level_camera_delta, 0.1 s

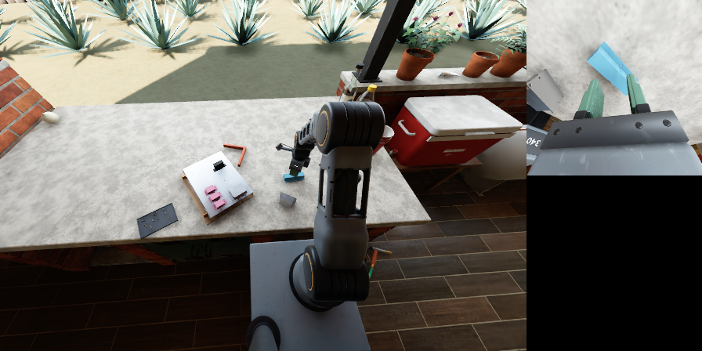R 150 653 506, -4 100 2, 38 0 93, 38. Base. Head -4 54. Camera 716, 0 81 59, 100 0 0

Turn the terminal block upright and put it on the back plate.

R500515500499472498500 E499500
